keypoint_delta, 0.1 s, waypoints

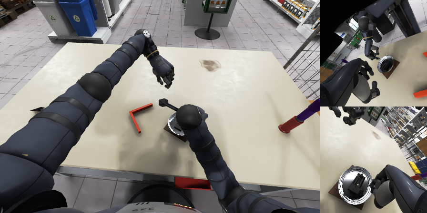R 130 521 304, 0 100 0, 58 0 81, 0, tips 21 44 80, 17 48 125, 6 43 74, -10 40 66, -22 39 59. L 22 445 458, 24 97 -9, -58 21 79, 8, tips 17 -30 106, 18 -64 108, 6 -43 74, -10 -40 66, -21 -39 59. Base. Camera 1358, 0 80 60, 100 0 0

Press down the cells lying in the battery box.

R500499500500500500499500501t500500500i500501501m501500499r500500500l500500500 L500500499502499498497501505t500500500i500500500m501500499r500500499l500500499 B500500500
